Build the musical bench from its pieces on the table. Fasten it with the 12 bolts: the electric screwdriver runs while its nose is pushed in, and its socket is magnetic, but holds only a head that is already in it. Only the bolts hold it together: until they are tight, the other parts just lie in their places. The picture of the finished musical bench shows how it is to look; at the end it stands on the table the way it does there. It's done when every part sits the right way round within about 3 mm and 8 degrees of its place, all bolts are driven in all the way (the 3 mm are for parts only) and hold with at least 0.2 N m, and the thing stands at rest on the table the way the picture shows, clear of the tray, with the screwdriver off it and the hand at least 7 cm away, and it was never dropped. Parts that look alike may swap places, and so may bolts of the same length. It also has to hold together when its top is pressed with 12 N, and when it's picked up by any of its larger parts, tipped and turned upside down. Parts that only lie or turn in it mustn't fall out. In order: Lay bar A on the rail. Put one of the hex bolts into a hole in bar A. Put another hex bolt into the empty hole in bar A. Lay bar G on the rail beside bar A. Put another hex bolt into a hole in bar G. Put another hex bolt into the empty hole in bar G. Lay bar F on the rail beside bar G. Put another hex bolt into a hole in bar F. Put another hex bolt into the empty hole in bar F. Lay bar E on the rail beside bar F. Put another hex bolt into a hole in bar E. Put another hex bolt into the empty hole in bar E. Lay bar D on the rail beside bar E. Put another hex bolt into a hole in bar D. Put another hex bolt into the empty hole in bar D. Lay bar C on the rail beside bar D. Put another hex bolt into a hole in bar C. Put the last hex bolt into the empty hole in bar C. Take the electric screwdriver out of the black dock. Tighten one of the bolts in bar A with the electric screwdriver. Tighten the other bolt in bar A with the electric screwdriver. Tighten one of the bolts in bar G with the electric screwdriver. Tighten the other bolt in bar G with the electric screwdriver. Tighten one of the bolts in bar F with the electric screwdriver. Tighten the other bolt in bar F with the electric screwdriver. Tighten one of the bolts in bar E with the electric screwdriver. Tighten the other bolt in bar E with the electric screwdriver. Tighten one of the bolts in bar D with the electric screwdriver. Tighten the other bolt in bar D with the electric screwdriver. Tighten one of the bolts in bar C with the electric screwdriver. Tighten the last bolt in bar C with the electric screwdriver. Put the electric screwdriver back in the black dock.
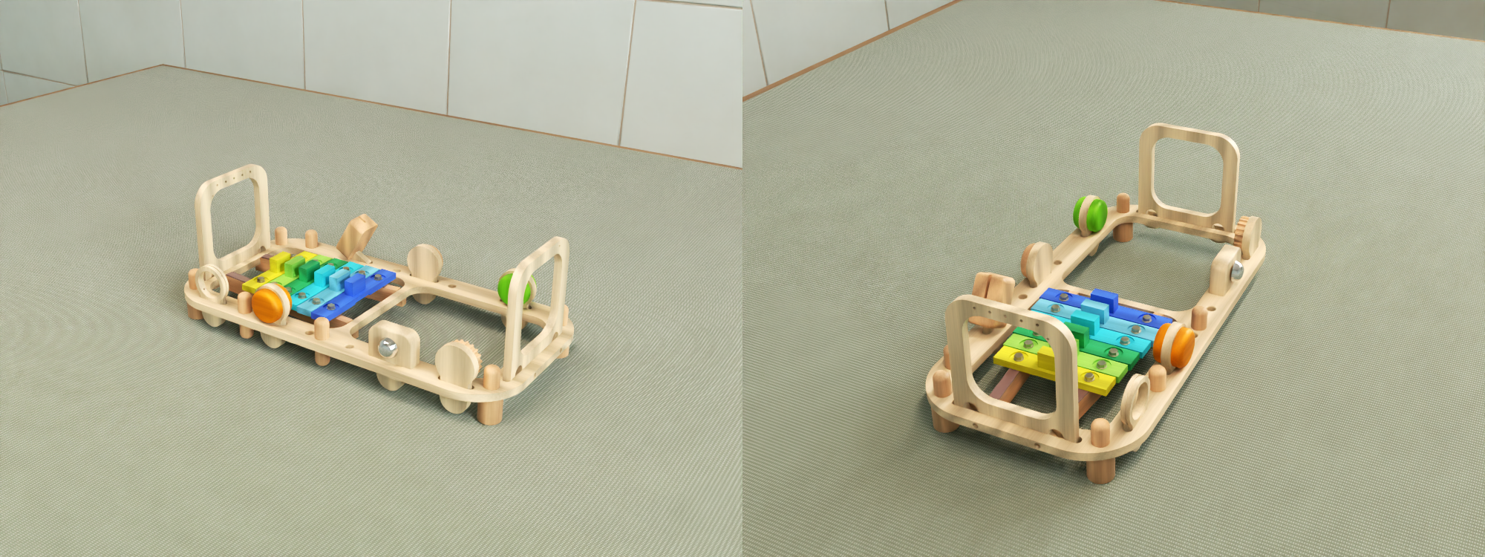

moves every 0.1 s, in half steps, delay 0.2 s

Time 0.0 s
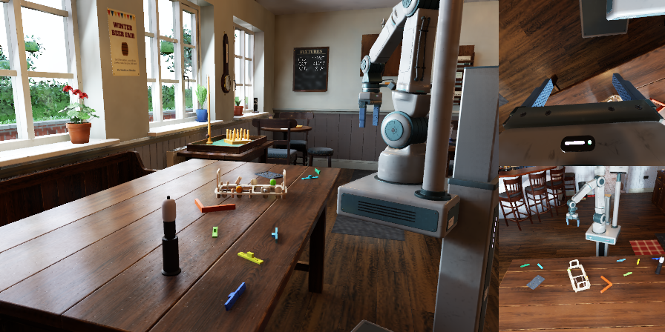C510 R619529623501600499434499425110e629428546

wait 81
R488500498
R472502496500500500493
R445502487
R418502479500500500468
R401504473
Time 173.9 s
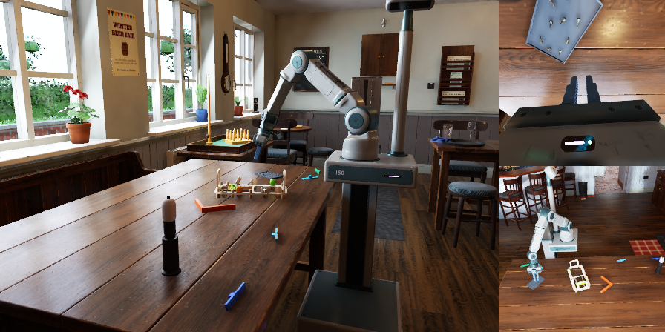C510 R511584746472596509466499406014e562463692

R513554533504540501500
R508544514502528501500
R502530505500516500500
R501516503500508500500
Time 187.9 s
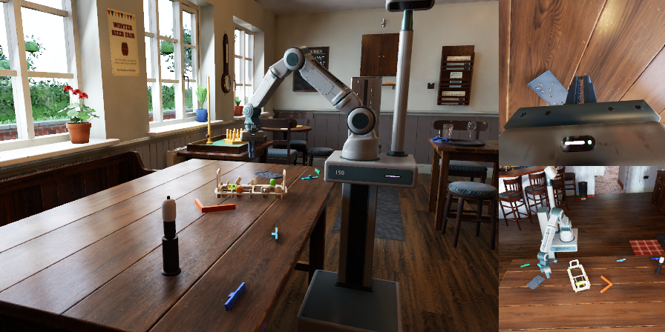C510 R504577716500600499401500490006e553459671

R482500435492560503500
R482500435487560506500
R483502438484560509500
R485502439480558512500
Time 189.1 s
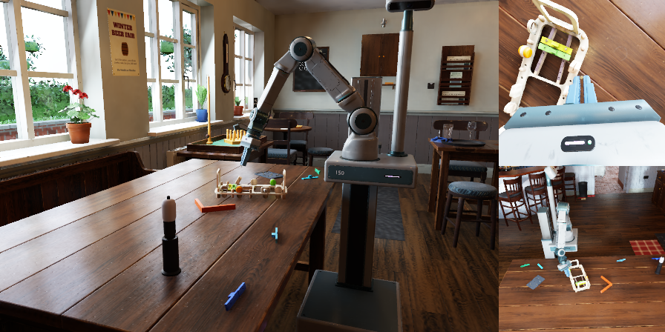C510 R492580672463592488469500595006e558450658

R492510477498516506500e500504522
R492510477499516504500
R492510476499516502500e488506476
R490514475499516502500
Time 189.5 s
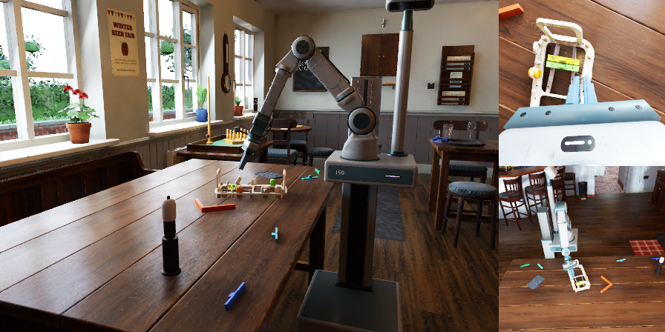C510 R491582666457590493485500599006e558451662

R489526472500520504500
R487536473500524504500
R489532485501520503500
R494522498502512501500
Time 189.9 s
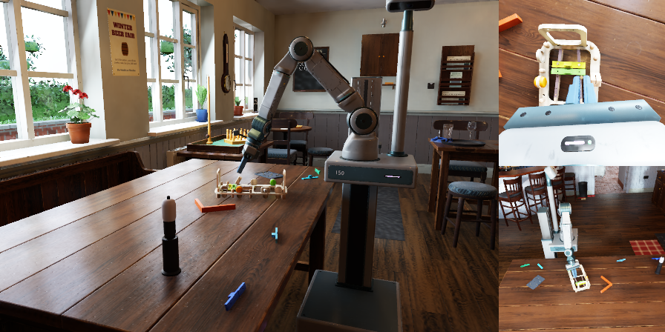C510 R489586660455589499498500600006e551455645

R499510502
hold
hold
hold
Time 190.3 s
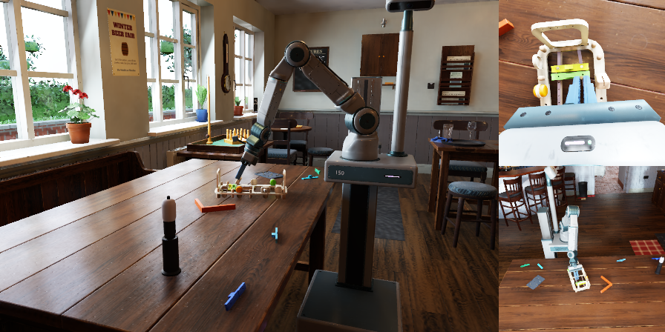C510 R488591659455589503506499600006e548457639

hold
hold
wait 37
R498504499
R496508500
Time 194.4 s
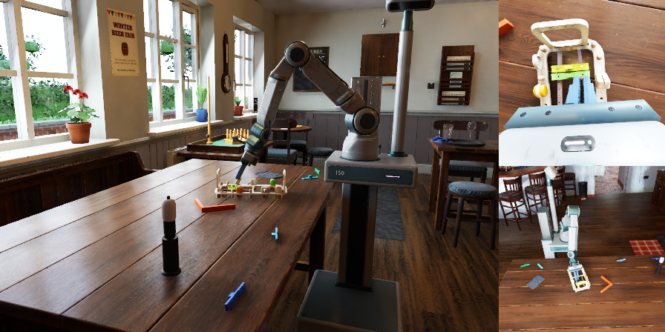C510 R488591659455589503506500600006e548457639

R496512500
R496514500500502500500
R496514500
R497512501
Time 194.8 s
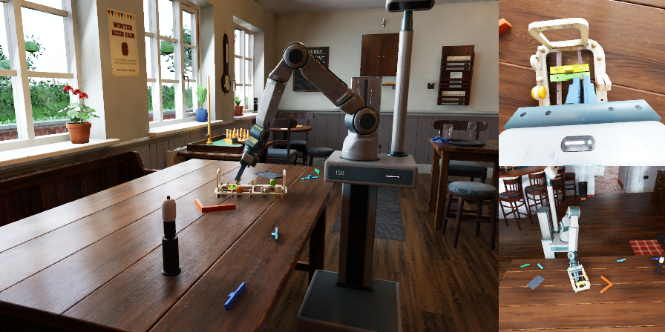C510 R487592659455589503506500600006e547459639

R499508502
R499506502
R499506502
R499506502
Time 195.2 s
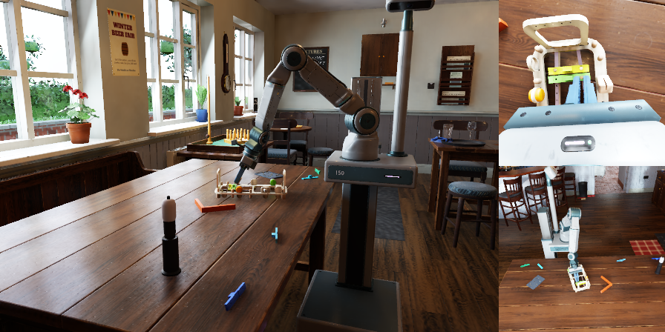C510 R486595659455589503507500600006e545461638

R500506500
R499504497
R501502498
R500502500
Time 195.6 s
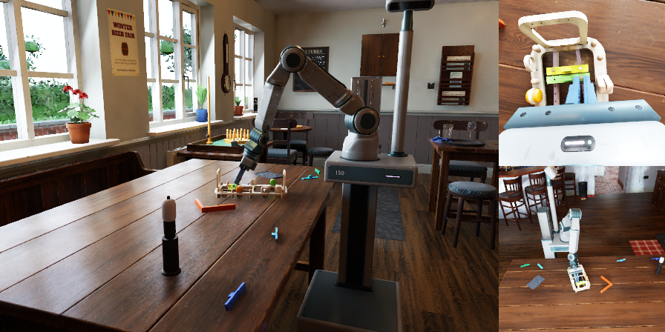C510 R486596659455589503507499600006e544462637

R501502503
R499502502
R498502499
R496502499
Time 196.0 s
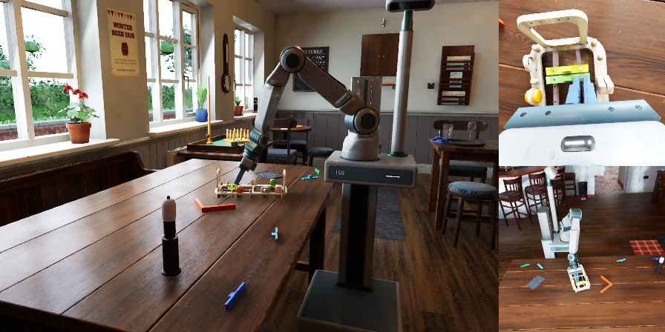C510 R486597660455589503507500600006e544463637

R497502497
R500502496
R503502497
R504500501
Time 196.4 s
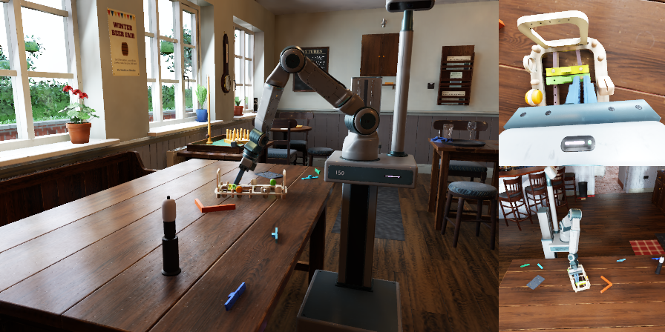C510 R486597659455589503507499600006e544463637

hold
R499500504
hold
hold
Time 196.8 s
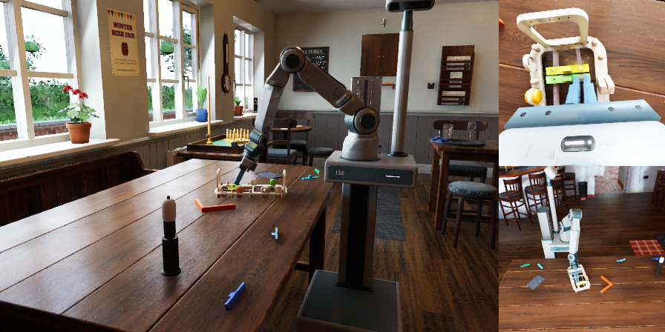C510 R486597659455589503507500600006e544463637

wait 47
R498502499
R496504499
R499506497
R501504498500500500515
